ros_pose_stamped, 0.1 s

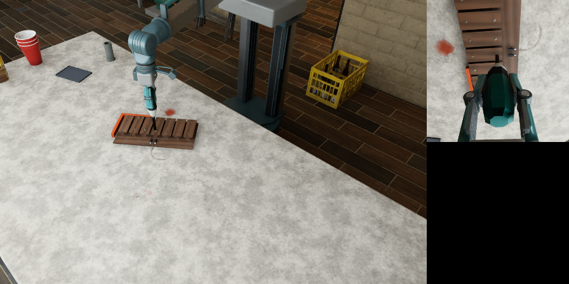R 873 227 168, 2 2 -100, 80 60 3, 33. Base. Camera 1465 1122 936, -52 -51 -68, -70 72 0
pose: {position: {x: 0.8734, y: 0.2268, z: 0.1681}, orientation: {x: 0.449, y: 0.893, z: 0.013, w: 0.006}}
gripper: {position: 0.0334}
base: {forward: 0.0000, left: 0.0000, turn_left: 0.000}

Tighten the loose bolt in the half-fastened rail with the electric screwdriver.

pose: {position: {x: 0.8722, y: 0.2269, z: 0.1640}, orientation: {x: 0.449, y: 0.893, z: 0.011, w: 0.003}}
gripper: {position: 0.0150}
